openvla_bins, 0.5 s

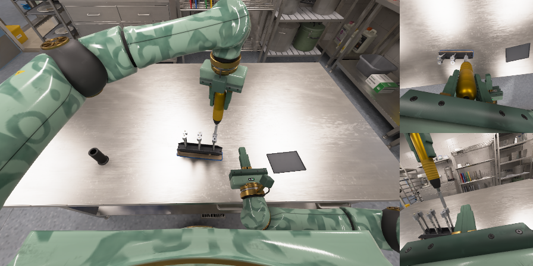R 146 63 545, -5 -82 57, 100 -4 3, 0. L 60 -91 481, 1 57 82, 94 28 -20, 33. Base. Head 0 55. Camera 1428, 0 -57 -82

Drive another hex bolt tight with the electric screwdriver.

128 128 128 128 128 128 0 127 129 130 128 128 128 55 128 128 128 128 128
